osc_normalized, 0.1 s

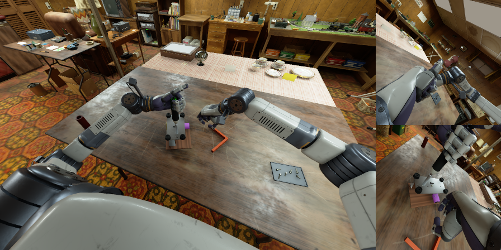R 532 97 172, 1 0 -100, 26 96 0, 7, tips 17 31 107, 18 63 107, 6 43 74, -10 40 66, -21 39 59. L 467 172 320, -26 -96 -3, -96 26 -3, 0, tips 65 -95 79, 22 -35 63, 5 -33 66, -11 -32 65, -28 -42 73. Base. Head 22 49. Camera 122 29 650, 60 24 -76, 37 -93 0

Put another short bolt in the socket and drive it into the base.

[0.000, 0.000, 0.000, 0.000, 0.000, 0.000, 0.84, 0.000, 0.000, 0.000, 0.000, 0.000, 0.000, 0.000, 0.000, 0.000, 0.000, 0.000, 0.000, 0.000, 0.000, 0.000, 0.000, 0.000, -0.007, 0.000, 0.000, 0.000, 1.00, 0.000, 0.000, 0.000, 0.000, 0.000, 0.000, 0.000, 0.000, 0.000, 0.000, 0.000, 0.000, 0.000, 0.000, 0.000, 0.000, 0.000, 0.000, 0.000, 0.000]
